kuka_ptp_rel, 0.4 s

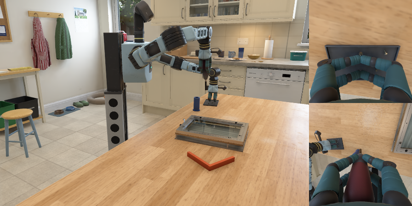R joints 122 49 -104 111 -66 78 -8, 446 -125 277, 11 23 -97, -37 -90 -25, 7, tips 19 -11 129, 19 12 129, -19 10 128, -19 -11 129. L joints 66 26 -76 69 69 -85 113, 555 151 4, -1 0 -100, -30 -95 0, 0, tips 19 5 108, 19 -5 108, -19 -5 109, -19 5 109. Torso joints 634. Base. Camera 198 -1501 485, -4 96 -28, 100 3 -1

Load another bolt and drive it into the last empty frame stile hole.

R: PTP_REL {A1 0.03, A2 -0.01, A3 0.01, A4 0.06, A5 0.00, A6 0.00, A7 0.06}
R: GRIP(0.0)
R: SET_ring({ring_x 1.0, ring_y -0.3, ring_z -0.8})
L: PTP_REL {A1 -1.01, A2 3.11, A3 0.12, A4 5.42, A5 -0.19, A6 -0.44, A7 2.18}
